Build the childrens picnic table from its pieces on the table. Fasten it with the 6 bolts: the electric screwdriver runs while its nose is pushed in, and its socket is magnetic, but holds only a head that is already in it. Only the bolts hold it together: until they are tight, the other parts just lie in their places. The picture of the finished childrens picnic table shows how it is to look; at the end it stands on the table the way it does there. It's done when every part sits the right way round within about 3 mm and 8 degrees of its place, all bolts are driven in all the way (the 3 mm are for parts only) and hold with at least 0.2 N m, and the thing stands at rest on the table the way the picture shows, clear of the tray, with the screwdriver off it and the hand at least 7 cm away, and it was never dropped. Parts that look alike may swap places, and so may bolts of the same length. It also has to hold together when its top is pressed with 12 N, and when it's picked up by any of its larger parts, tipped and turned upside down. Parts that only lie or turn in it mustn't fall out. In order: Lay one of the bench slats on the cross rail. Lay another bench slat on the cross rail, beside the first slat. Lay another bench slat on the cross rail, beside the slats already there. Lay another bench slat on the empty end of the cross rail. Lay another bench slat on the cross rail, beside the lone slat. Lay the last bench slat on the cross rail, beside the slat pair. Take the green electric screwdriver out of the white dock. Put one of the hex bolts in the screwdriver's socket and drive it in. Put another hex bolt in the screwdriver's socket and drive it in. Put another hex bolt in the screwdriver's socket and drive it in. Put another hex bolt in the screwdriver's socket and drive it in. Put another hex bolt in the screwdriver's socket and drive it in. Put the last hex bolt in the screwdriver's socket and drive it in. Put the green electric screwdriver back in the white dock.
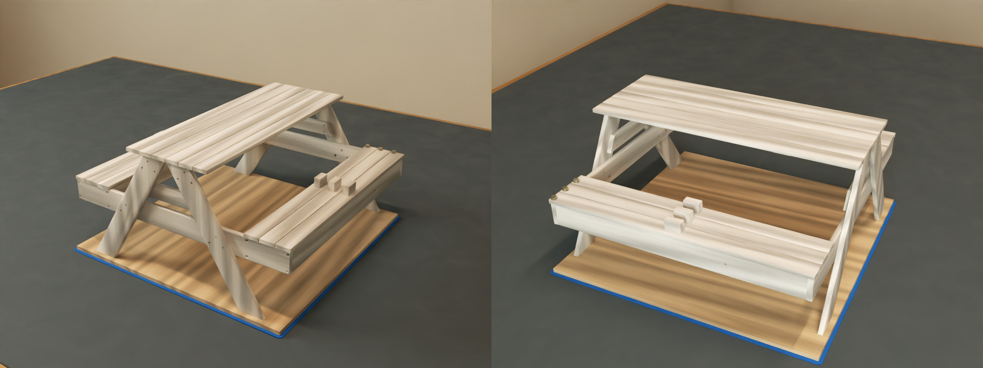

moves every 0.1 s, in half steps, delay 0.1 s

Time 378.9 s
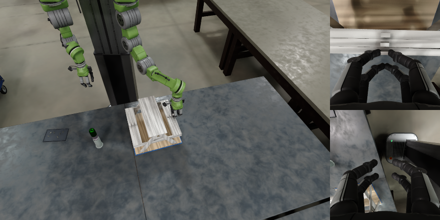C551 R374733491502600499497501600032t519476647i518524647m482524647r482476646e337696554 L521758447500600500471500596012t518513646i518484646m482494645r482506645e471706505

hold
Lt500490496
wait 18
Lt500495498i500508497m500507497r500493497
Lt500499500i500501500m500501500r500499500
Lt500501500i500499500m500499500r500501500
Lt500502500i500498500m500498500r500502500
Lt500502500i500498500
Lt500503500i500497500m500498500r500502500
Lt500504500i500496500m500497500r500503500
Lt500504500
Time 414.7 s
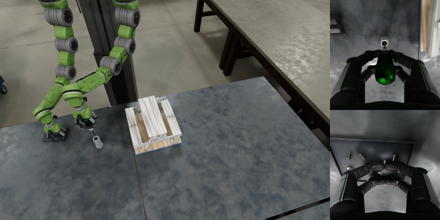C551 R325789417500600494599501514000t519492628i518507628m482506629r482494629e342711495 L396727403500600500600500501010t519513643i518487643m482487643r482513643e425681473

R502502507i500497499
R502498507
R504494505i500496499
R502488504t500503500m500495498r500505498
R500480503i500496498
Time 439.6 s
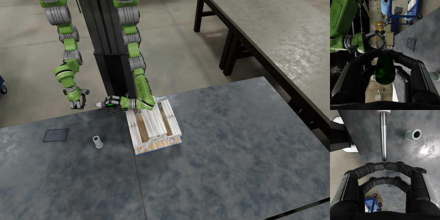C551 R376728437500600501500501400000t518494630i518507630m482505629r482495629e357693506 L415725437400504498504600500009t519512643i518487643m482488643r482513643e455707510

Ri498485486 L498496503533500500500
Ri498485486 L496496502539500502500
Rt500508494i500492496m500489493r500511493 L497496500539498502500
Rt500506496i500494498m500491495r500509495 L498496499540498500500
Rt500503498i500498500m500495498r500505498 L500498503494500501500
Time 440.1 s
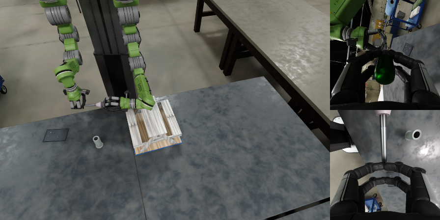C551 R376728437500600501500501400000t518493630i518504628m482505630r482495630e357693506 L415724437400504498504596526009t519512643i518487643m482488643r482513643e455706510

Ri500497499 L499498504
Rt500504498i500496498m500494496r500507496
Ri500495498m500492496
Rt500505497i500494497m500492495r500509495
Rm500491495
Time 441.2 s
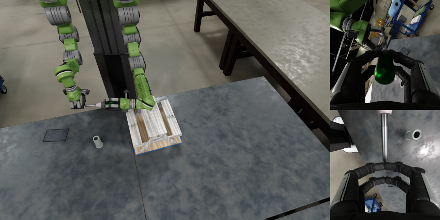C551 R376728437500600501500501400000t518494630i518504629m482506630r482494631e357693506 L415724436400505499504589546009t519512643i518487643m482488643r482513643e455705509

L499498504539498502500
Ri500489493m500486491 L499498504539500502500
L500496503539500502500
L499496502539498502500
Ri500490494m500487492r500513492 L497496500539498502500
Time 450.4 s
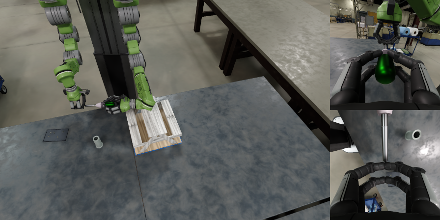C551 R376728437500600501500501400000t519495630i518505630m482506631r482494631e357693506 L415725436400506500499490599009t520512643i518487643m482488642r482513643e456700508

Rt500494501i500506502m500506500r500495500
Ri500506502r500495500
Ri500506502
Rt500499500i500502500
hold
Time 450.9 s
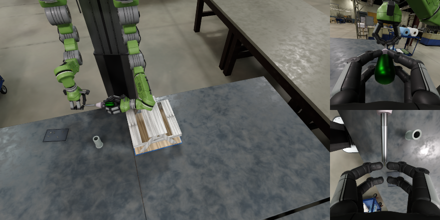C551 R376728437500600501500501400007t519489631i518512631m482511631r482489631e357693506 L415725436400506500499490599009t520512643i518487643m482488643r482513643e456700508

Rt500497500i500503500m500503500r500497500
Rt500497500
hold
Ri500501500
L502498501
R498498503 L506498502
R495498504 L512498501
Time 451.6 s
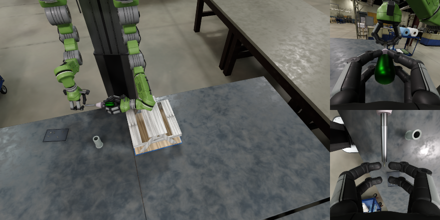C551 R376728437500600501500501400013t519486631i518515631m482514631r482486631e357693506 L415725436400506500499490599009t520512643i518487643m482488643r482513643e456700507

R490500503 L518496503
R489500502 L525496504
R489500502e496492502 L530496503
R484502501500494500500t500501500i500499500m500499500r500501500 L528486503497498498500
R478510499500480500500 L516466502488496493500
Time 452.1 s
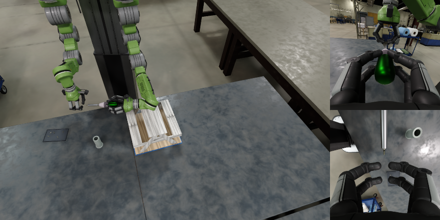C551 R374728437500600501500501400013t519486631i518515631m482514631r482486631e356692506 L421725436400506500499490599009t520512643i518487643m482488643r482513643e458698506

R468520496500464500500e492502504 L506446502480494487500
R459526492499450502500 L504422501472494481500e489490532
R451530488499440502500 L517416498466492475500
R451534486499438502500 L543432490464492471500
R452534484497438500500 L567448480464494468500
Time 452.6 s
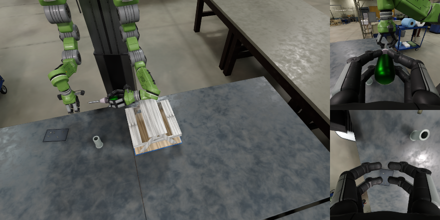C551 R366734435499600501534501406011t519486631i518514631m482513631r482487631e354693507 L425711436402519492494509599009t520512643i518487643m482488643r482513643e456696512

R455538484499438502500 L581472478468496466500
R455536484499436502500 L586484479469498464500
R452534487497436500500 L584492481470500463500
R450534490497438500500 L580494480470502460500
R450534490497438500500e490498497 L577496480474504458500
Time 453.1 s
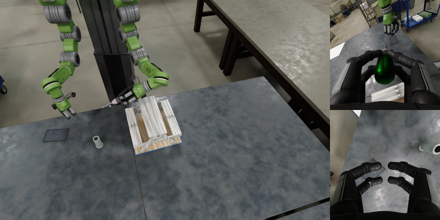C551 R354743430498600499579501438011t519486631i518514631m482513631r482487631e351695506 L445704430412544480498539592009t520512643i518487643m482488643r482513643e461691509

R451534488497438500500 L577496477477508458500
R452536487497438500500 L577496477478510456500
R452538487497438500500 L577498477480514457500
R452536487497436500500 L576496479482516457500
R451534488497436500500 L573494480484518458500e522470467
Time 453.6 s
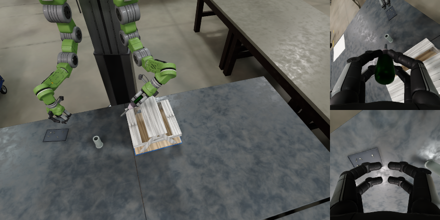C551 R341753426500600497599500489011t519486631i518514631m482513631r482487631e348695504 L465704424432568473522554581009t520512643i518487643m482489643r482513643e468687502

R451534486497438500500 L573494480487522458500
R451534486497438500500 L573494480490526457500e522462464
R451534486497438500500e482504477 L574496478491528458500e522464461
R451532486497438500500 L574496478494530461500e522464461
R451536488497436500500 L574498481496532462500e523468460
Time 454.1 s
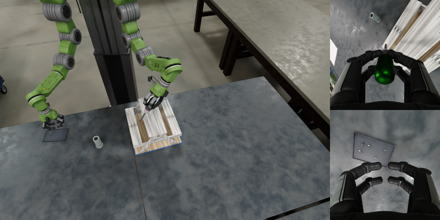C551 R329762421502600496590500544011t519486631i518514631m482513631r482487631e344694499 L485704418455586476556548567009t520512643i518487643m482489643r482513643e474678493

R454536488497436500500 L573496480498534463500
R454538488497438500500 L573496480501536466500e524470455
R456536489497442500500 L572496477501538468500e525468454
R462534491498446499500 L572500477503540470500e525470454
R471532496498458499500e480494473 L570512477504540471500e522480454
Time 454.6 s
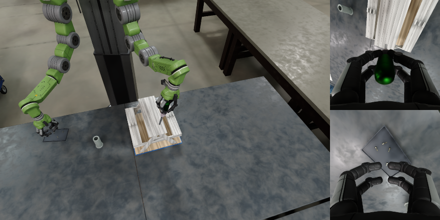C551 R318772417504600497554501584011t519486631i518514631m482513631r482487631e338694492 L505704412476596486585527545009t520512643i518487643m482489643r482513643e480670483

R481532496497474500500 L563526480508540473500
R490530500499488502500 L549544484508542476500
R498520503 L528562493508542476500
L507568500507536480500
L496562505504524488500
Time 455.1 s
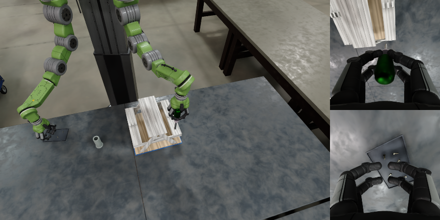C551 R314780416505600498534501594011t519486631i518514631m482513631r482487631e335694488 L520713407495600498599506512008t520512643i518487643m482489643r482513643e484671473

R498498503 L495546506502512494500
L496524505
hold
hold
hold
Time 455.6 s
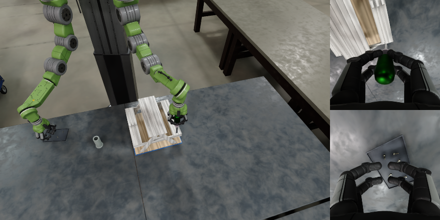C551 R313780416505600497534501594011t519486631i518514631m482513631r482487631e335694488 L520724408500600500600500501008t520512643i518487643m482489643r482513643e482677473

hold
hold
hold
hold
hold
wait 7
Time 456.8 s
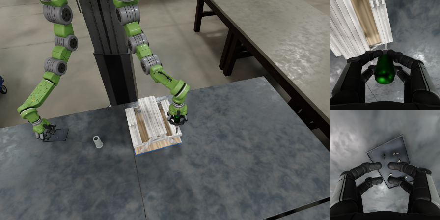C551 R313780416505600497534501594011t519486631i518514631m482513631r482487631e335694488 L520724407500600500600500501008t520512643i518487643m482489643r482513643e482677473

hold
hold
hold
hold
hold
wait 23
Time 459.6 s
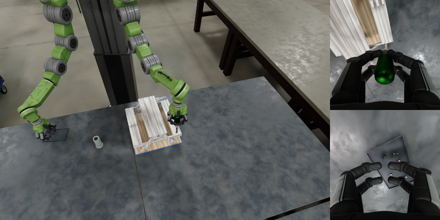C551 R313780416505600497534501594011t519486631i518514631m482513631r482487631e335694488 L519724407500600500600500501008t520512643i518487643m482489643r482513643e482677473

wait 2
L498496503
L495502506499500502500
L496506509498500503500
L497510510496500505500
L498508509496500505500
L497506508499500504500
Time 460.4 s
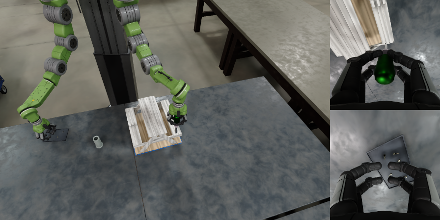C551 R313780416505600497534501594011t519486631i518514631m482513631r482487631e335694488 L519725408498600499600502501008t520512643i518487643m482489643r482513643e482679475

hold
hold
hold
hold
hold
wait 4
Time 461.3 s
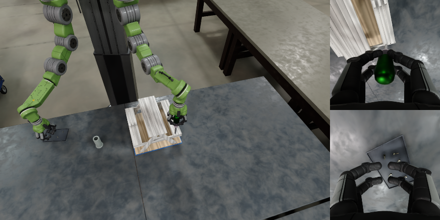C551 R313780416505600497534501594011t519486631i518514631m482513631r482487631e335694488 L519727409496600499600504501008t520512643i518487643m482489643r482513643e482679475

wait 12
L499496502
hold
L499498502
L499500502
hold
L499498502
L500498503
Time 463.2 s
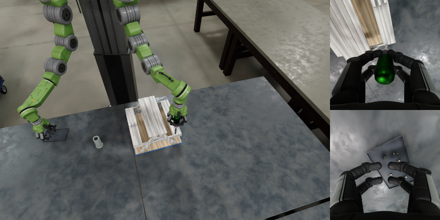C551 R313780416505600497534501594011t519486631i518514631m482513631r482487631e335694488 L519727408496600499600504501008t520512643i518487643m482489643r482513643e482679475

L499500504
L499500504
L498500503
L499500502
L498500503
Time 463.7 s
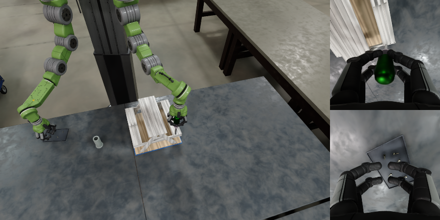C551 R313780416505600497534501594011t519486631i518514631m482513631r482487631e335694488 L519728409496600499600504501008t520512643i518487643m482489643r482513643e483680475

L498500503
L499500502
L499500502
hold
L499502504
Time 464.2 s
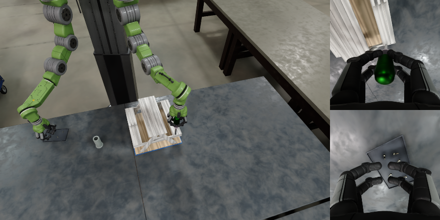C551 R313780416505600497534501594011t519486631i518514631m482513631r482487631e335694488 L519729408496600499600504501008t520512643i518487643m482489643r482513643e483680475

L500504503
L499496502
hold
hold
hold
hold
